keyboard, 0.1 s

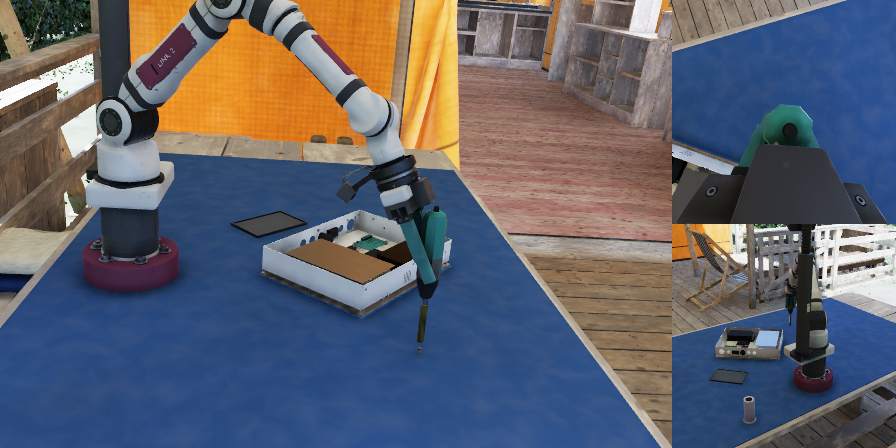R 174 410 926, 43 88 -18, -38 -1 -93, 34. Camera 557, 3 35 94, 100 -8 0

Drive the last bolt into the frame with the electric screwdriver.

> d1 f4 x34
